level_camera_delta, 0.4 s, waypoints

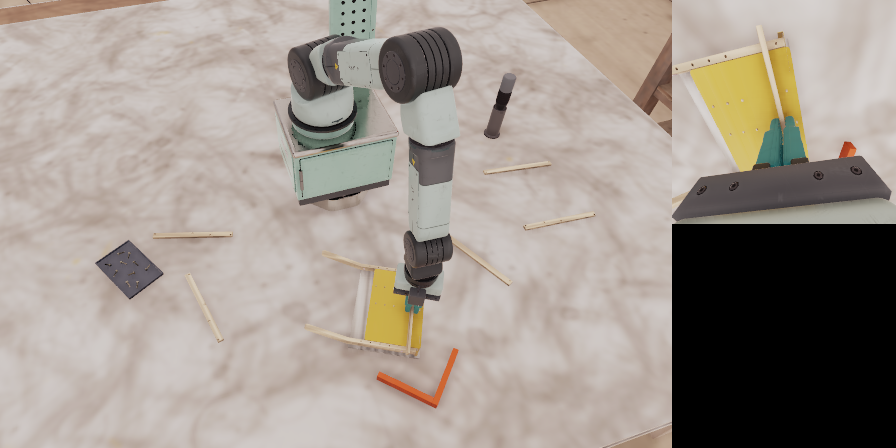R 170 964 539, 0 100 0, 98 0 -20, 7. Camera 1010, 0 78 62, 100 0 0

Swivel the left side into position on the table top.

R496502490499524500499
